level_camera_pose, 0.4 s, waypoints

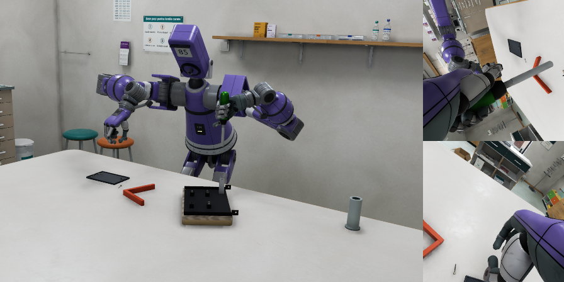R -346 398 1566, -1 100 0, -63 0 -77, 5, tips 17 32 106, 18 61 107, 7 43 74, -10 40 66. L 30 271 1511, -51 34 -79, 82 -10 -57, 0, tips 66 -95 79, 21 -31 72, 5 -28 60, -10 -25 54. Base. Camera 1324, 1 23 97, 100 -4 0
R414599642499600500437500423005t500500500i500500500m500500500r500500500 L508568628449534421582490443000t500500500i500500500m500500500r500500500 B500500500

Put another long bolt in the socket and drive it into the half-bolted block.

R410602633497600499420497440002t500502499i500498499m500500497r500500497 Lt499500501i501500494m500496498r499496496
